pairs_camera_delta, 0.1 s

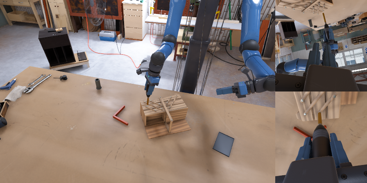R 66 -5 1017, -19 77 61, 33 64 -70, 36. L 433 1 878, -83 17 53, -49 22 -84, 10. Base. Camera 948, -1 -75 -67

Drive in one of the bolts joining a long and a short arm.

R: position x=+3 y=+5 z=+1 rotation rx=+0.5 ry=-1.7 rz=+1.9 grip=-36 | L: position x=+0 y=+0 z=+0 grip=+1 | base forward=+0 left=+0 turn_left=+0.0
